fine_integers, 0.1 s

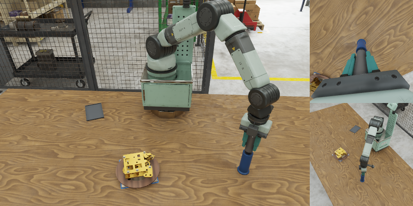R 423 340 150, 0 0 -100, 50 87 0, 30. Camera 1105 63 806, -82 -10 -57, -10 99 -3
42320,34004,15042,-8142,-30337,12,2994

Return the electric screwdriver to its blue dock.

42321,34004,14942,-8142,-30338,13,5594
